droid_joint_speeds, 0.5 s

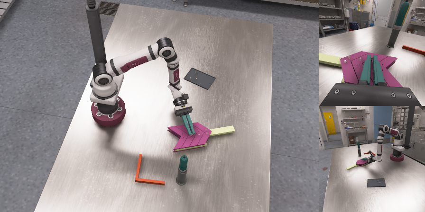R joints -23 63 112 -120 87 -32, 426 -69 54, 48 -83 -28, -86 -50 2, 6. Camera 445 -1022 1514, -11 59 -80, 98 19 1

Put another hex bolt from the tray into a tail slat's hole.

[-0.01, 0.02, -0.01, 0.00, 0.00, 0.01, 0.99]
